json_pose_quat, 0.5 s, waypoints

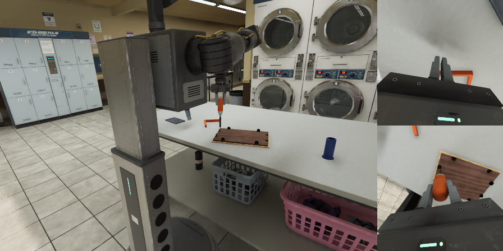R 533 20 206, 0 1 -100, 77 -64 -1, 34. L 525 282 66, 0 -27 -96, 95 30 -9, 5. Base. Camera -520 -654 492, 70 63 -32, 66 -75 -5
{"right": {"position": [0.533, 0.020, 0.206], "rotation": [0.005, -0.906, -0.423, -0.003], "gripper": 0.034}, "left": {"position": [0.525, 0.282, 0.066], "rotation": [0.080, 0.581, 0.802, -0.112], "gripper": 0.005}, "base": [0.000, 0.000, 0.000]}

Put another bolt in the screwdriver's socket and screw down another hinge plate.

{"right": {"position": [0.532, 0.020, 0.207], "gripper": 0.024}, "left": {"position": [0.547, 0.377, 0.057], "rotation": [0.013, 0.125, 0.990, -0.068], "gripper": 0.008}}
